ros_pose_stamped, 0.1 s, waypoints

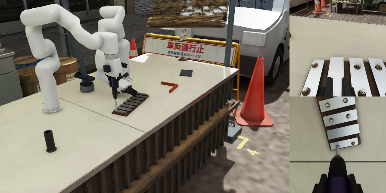R 429 -138 194, 0 0 -100, 100 0 0, 28. L 359 92 41, 89 24 -37, 26 -96 0, 13. Camera 1492 -1143 757, -58 70 -41, 78 63 -3
right_pose: {position: {x: 0.4295, y: -0.1381, z: 0.1942}, orientation: {x: 0.707, y: 0.707, z: -0.002, w: 0.000}}
right_gripper: {position: 0.0283}
left_pose: {position: {x: 0.3588, y: 0.0917, z: 0.0413}, orientation: {x: -0.821, y: -0.111, z: -0.555, w: 0.073}}
left_gripper: {position: 0.0131}

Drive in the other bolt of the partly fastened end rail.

right_pose: {position: {x: 0.4306, y: -0.1390, z: 0.2151}, orientation: {x: 0.708, y: 0.707, z: -0.001, w: 0.001}}
right_gripper: {position: 0.0000}
left_pose: {position: {x: 0.3584, y: 0.0925, z: 0.0336}, orientation: {x: -0.827, y: -0.107, z: -0.547, w: 0.072}}
left_gripper: {position: 0.0130}
